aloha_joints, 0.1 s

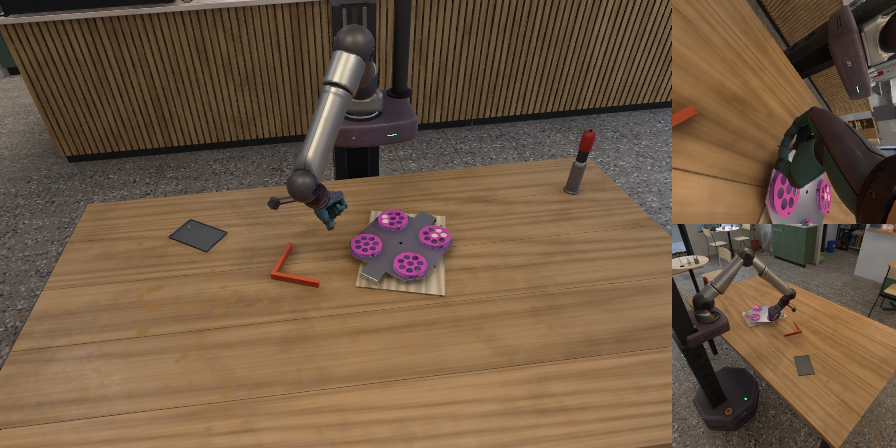R joints 10 56 -18 81 20 86 148, 455 -130 71, 8 31 -95, -98 18 -3, 0, tips 18 39 106, 19 52 108, 6 43 72, -10 41 64, -21 40 57. Torso joints 664. Base. Camera 1455 -187 877, -78 5 -62, 10 99 -4
[0.183, 0.971, -0.320, 1.415, 0.347, 1.507, 2.585, 0.00, 0.018, 0.039, 0.106, 0.019, 0.052, 0.108, 0.006, 0.043, 0.072, -0.010, 0.041, 0.064, -0.021, 0.040, 0.057, 0.664, 0.000, 0.000, 0.000]

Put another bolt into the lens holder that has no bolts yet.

[0.163, 0.958, -0.244, 1.438, 0.460, 1.541, 2.600, 0.00, 0.018, 0.040, 0.106, 0.019, 0.050, 0.108, 0.006, 0.043, 0.071, -0.010, 0.041, 0.064, -0.021, 0.040, 0.058, 0.664, 0.000, 0.000, 0.000]
